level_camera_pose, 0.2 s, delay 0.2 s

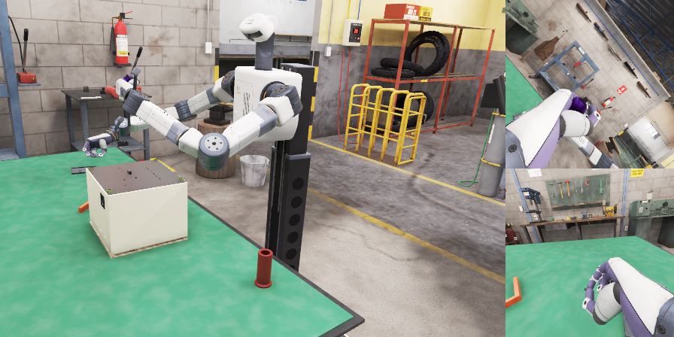R -663 563 1670, 8 69 -72, -92 -22 -32, 0, tips 18 40 105, 19 52 109, 7 43 68, -10 41 61, -21 40 55. L -433 212 1569, 23 -8 97, 97 12 -22, 0, tips 35 -63 103, 20 -37 69, 5 -36 69, -9 -32 65, -22 -30 62. Base. Camera 655, 2 32 95, 100 -5 0
R334641667508569428408478468000t500500500i500500500m500500500r500500500l500500500 L392553642523492597597512478000t500500500i500500500m500500500r500500500l500500500 B500500500

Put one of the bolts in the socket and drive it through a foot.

R348636656526548416411479460000t501502499i500499499l500500501 L390550639524492597597512478000t498498499i501492490m499491487r499490485l499490483
